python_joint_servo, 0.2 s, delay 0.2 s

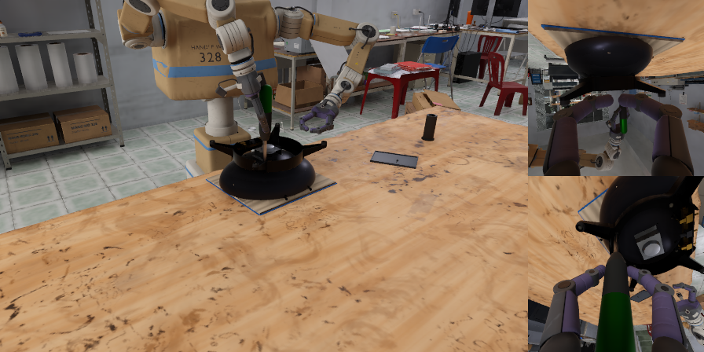R joints 119 6 -123 75 -46 32 9, 499 -62 207, 11 29 -95, -94 34 -1, 27, tips 0 -22 146, 0 21 146. L joints 72 68 -117 119 9 7 -33, 368 163 113, 39 -84 -38, 90 43 0, 6, tips 0 11 131, 0 -11 131. Torso joints 462. Base. Camera 1399 -517 542, -81 41 -43, 45 89 0
right.servo_j([2.071, 0.110, -2.141, 1.310, -0.811, 0.551, 0.157])
right.gripper.move(0.027)
right.move_thumb(0.000, -0.022, 0.146)
right.move_index(0.000, 0.021, 0.146)
left.servo_j([1.253, 1.190, -2.040, 2.080, 0.156, 0.131, -0.584])
left.gripper.move(0.006)
left.move_thumb(0.000, 0.011, 0.131)
left.move_index(0.000, -0.011, 0.131)
torso.move(0.462)
base.move(0.000, 0.000, 0.000)

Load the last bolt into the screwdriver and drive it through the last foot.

right.servo_j([2.198, 0.084, -2.122, 1.233, -0.891, 0.709, 0.131])
right.gripper.move(0.012)
right.move_thumb(0.000, 0.006, 0.133)
right.move_index(0.000, -0.017, 0.125)
left.servo_j([1.252, 1.189, -2.040, 2.080, 0.157, 0.131, -0.585])
